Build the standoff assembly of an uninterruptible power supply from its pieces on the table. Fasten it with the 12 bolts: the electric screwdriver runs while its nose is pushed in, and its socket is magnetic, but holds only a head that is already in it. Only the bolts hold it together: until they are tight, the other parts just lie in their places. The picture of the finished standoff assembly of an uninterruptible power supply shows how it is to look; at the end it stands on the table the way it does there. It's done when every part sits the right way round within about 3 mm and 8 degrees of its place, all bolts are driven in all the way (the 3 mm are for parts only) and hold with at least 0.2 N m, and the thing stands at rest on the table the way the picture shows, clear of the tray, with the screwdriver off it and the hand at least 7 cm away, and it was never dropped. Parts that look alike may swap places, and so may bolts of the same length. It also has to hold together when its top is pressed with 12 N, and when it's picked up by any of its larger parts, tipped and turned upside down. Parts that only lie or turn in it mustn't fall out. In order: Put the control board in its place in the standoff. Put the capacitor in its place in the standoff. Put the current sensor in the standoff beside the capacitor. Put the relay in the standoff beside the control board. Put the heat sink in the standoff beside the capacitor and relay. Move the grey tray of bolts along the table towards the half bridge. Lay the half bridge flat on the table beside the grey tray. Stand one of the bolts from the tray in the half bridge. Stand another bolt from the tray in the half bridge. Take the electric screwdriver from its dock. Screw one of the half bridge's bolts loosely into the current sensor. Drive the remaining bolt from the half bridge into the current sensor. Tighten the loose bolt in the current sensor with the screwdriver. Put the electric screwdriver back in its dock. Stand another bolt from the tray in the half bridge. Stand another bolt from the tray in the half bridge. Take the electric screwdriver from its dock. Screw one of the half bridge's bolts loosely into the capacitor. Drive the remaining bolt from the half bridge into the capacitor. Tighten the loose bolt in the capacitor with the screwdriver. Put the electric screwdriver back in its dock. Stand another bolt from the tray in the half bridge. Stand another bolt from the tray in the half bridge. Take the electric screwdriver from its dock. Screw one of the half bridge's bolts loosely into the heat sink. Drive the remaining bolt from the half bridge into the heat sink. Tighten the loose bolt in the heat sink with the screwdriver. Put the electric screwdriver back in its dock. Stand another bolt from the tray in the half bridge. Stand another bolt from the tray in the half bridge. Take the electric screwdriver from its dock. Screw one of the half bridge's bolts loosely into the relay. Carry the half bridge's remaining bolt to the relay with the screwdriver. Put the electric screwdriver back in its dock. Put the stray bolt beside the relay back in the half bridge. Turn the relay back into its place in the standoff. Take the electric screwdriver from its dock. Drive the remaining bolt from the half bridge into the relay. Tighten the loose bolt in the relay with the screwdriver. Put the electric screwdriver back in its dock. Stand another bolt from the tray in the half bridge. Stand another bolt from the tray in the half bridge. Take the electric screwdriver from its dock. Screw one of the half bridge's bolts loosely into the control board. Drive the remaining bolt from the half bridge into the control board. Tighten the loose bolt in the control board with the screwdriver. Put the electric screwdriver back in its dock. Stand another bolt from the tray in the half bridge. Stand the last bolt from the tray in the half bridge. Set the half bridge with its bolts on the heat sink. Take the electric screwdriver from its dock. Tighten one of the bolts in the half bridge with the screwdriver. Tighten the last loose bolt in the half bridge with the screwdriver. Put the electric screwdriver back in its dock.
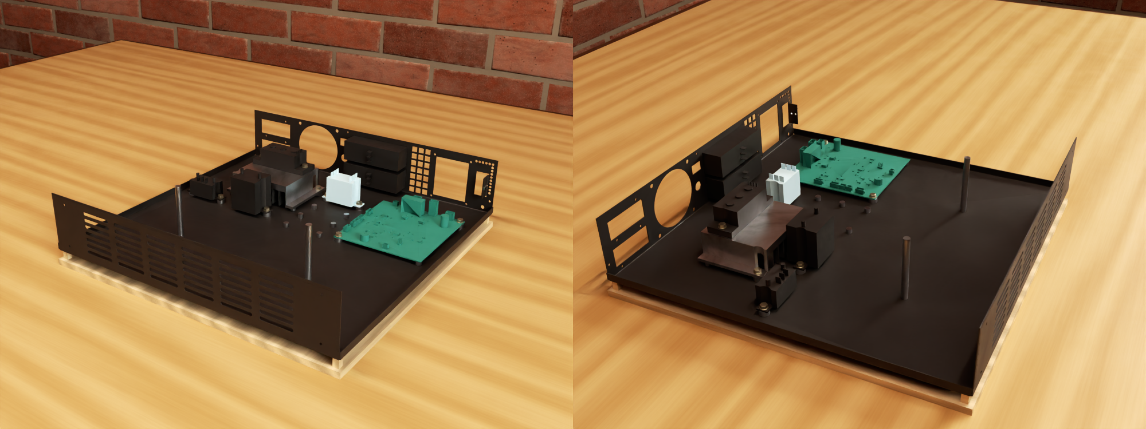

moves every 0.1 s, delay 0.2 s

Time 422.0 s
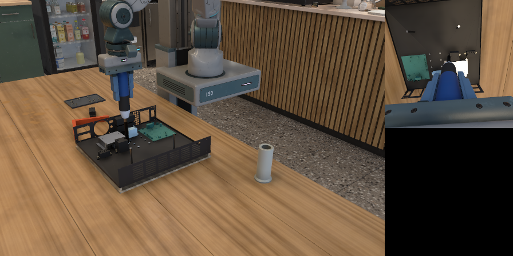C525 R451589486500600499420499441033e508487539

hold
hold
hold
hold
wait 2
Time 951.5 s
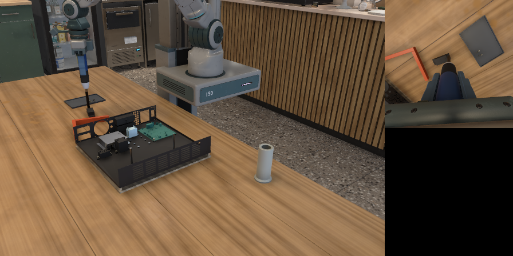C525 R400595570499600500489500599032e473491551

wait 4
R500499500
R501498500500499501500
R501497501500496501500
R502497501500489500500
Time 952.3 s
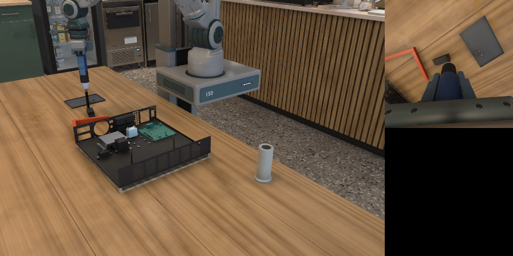C525 R399595570499600500489500599032e473491551

R501499501500485500500
R500500500500489500500
R500500500
R499500500
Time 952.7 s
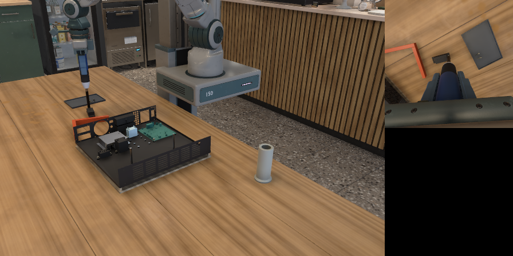C525 R400595570499600500476500597032e473489553

R498501499
hold
hold
R500500500
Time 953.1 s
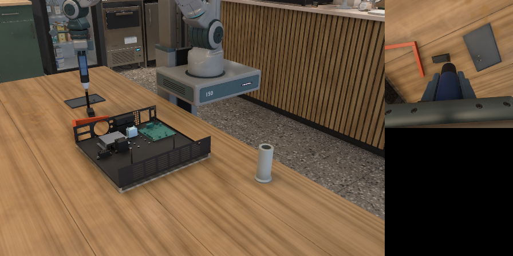C525 R400595570499600500472500596032e473489553

hold
hold
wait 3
R501498500500499500500
R501497500500497500500
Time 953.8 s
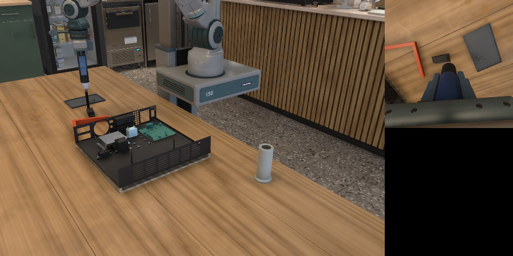C525 R399595570499600500472500596032e472490553

R502497501500490500500
R502498501500485500500
R501500501499488500500
R500501499
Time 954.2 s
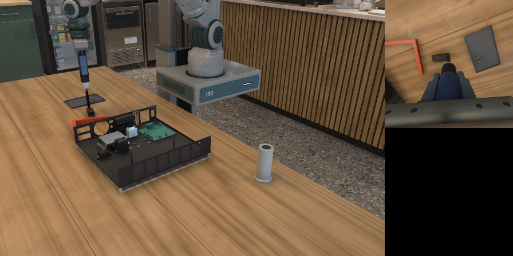C525 R400595570499600500464499593032e473489554

R498501499
hold
R499500499
hold
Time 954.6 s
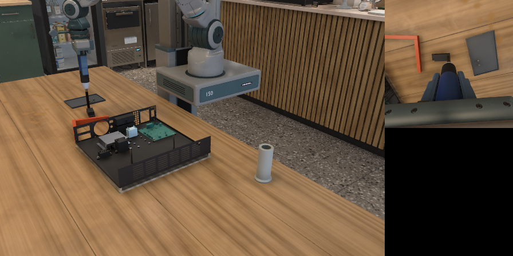C525 R399595570499600500457500590032e472488555

hold
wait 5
R500499500
R500498500500499500500
R501497501500494500500e502499500
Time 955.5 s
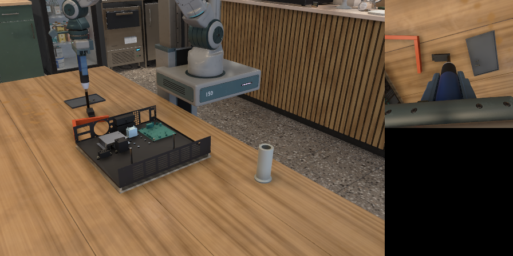C525 R399595570499600500457500590032e472489555

R502498501500486500500
R502499501500485500500
R501500501
R500500499
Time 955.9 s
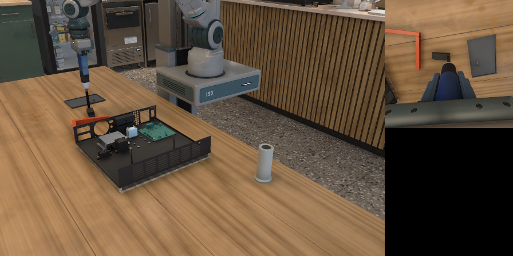C525 R400595570499600500446500584032e473488555

R499500499
R498501499
hold
hold
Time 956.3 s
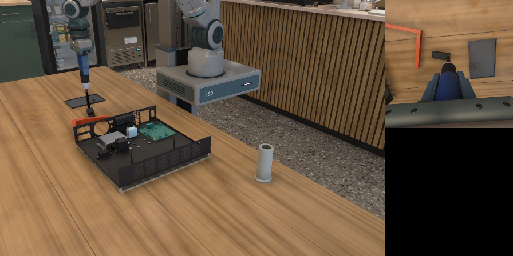C525 R400595570499600500443500582032e472488556

hold
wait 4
R500499501
R500498501500499500500
R501497501500497500500
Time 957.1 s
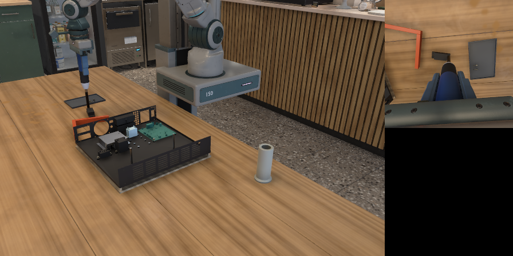C525 R399595570499600500443500582032e472488556

R502497501500493500500
R502498500500492501500
R501499500500494501500
R500500500
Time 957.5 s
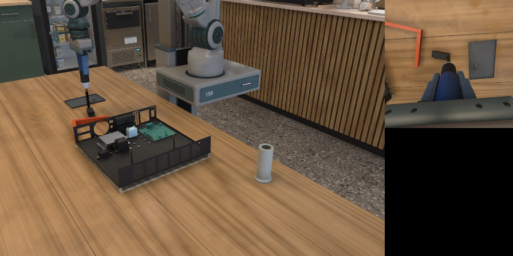C525 R400595570500600500439500579032e472487557

R499501500
R498501499
hold
hold
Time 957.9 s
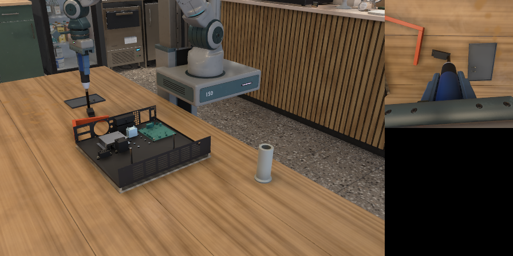C525 R400595570499600500435499576032e473487557

hold
hold
hold
hold
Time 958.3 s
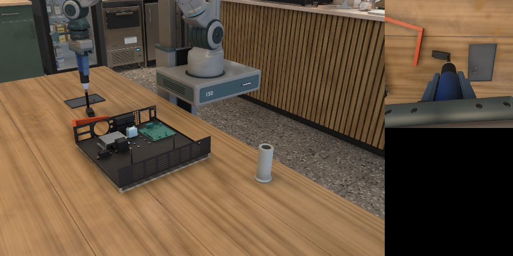C525 R399595570499600500435499576032e472487557

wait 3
R500497500
R500496500
R500491500
R500485500
R508476496500495500500
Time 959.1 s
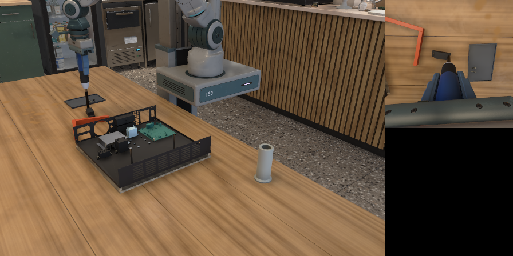C525 R399595570499600500435499576032e472487557

R520468490500488500500
R531464484500482500500
R538466479500478500500
R543474476500474499500
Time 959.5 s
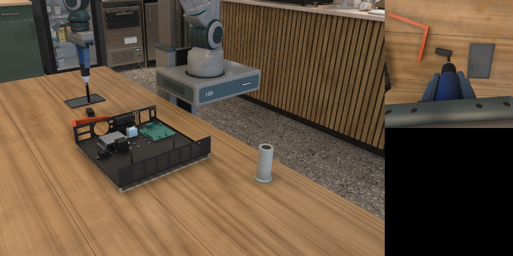C525 R403586568499600500430499571032e479482560

R548481474500472499500
R551489474500471499500
R552496475500470500500
R552499475500470500500
